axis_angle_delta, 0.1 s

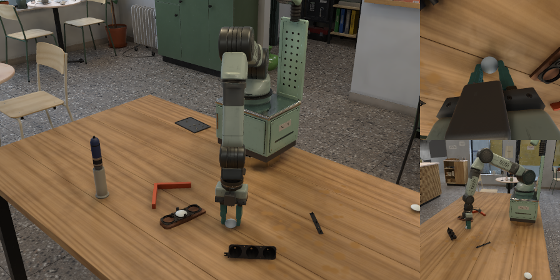R 405 223 17, 4 3 -100, 52 -85 0, 37. Camera 1294 986 883, -65 -62 -45, -69 73 -1

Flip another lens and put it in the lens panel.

position: -0.2 -0.1 -0.2; rotation: -0.90 -0.03 -0.43 0.1; gripper: 3.4
